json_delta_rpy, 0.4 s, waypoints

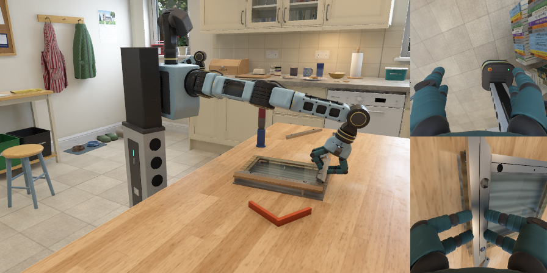R 211 -702 60, -17 35 -92, -41 83 39, 14, tips 19 -15 108, 19 15 108, -19 15 108, -19 -15 108. L 423 270 199, 0 0 -100, 0 -100 0, 112, tips 19 66 131, 19 -66 131, -19 -66 131, -19 66 131. Base. Camera -723 -1248 485, 59 76 -28, 79 -62 -1

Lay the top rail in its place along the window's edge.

{"right": {"position": {"x": 19.3, "y": 5.4, "z": -18.1}, "rotation": {"roll": 0.6, "pitch": -0.1, "yaw": -0.4}, "grip": 0.00, "thumb": {"thumb_x": 0.0, "thumb_y": 3.7, "thumb_z": -2.1}, "index": {"index_x": 0.0, "index_y": -9.8, "index_z": -7.8}, "middle": {"middle_x": 0.0, "middle_y": -9.9, "middle_z": -8.7}, "ring": {"ring_x": 0.0, "ring_y": 6.4, "ring_z": -2.7}}, "left": {"position": {"x": 0.1, "y": 0.0, "z": -0.1}, "rotation": {"roll": 0.0, "pitch": 0.1, "yaw": 0.0}}}
